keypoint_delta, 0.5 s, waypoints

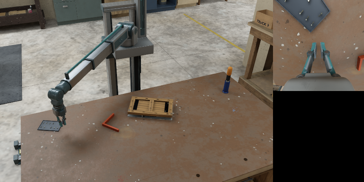R -502 1136 1303, 0 100 0, 76 0 65, 11. Base. Camera 1209, -1 56 83, 100 2 0

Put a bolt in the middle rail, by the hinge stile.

R393513541491500517506500481 B500500500
